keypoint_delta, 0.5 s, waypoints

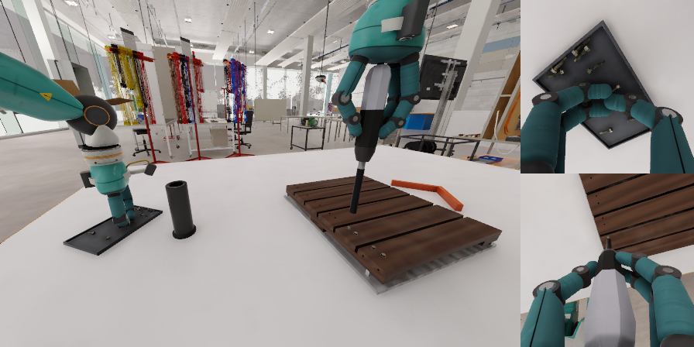R 163 24 273, 0 100 1, 100 0 8, 19, tips 0 -18 144, 12 18 146, -12 18 146. L -308 243 335, 0 100 0, 58 0 -82, 0, tips 0 5 128, 12 -4 129, -12 -2 128. Base. Head -4 20. Camera 248, 0 34 94, 100 0 0

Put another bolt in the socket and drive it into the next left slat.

R500499500515500501485500499t500527486i500477490m500478490 L500476501500501501500501501t500494496i500506497m500503499 E501500
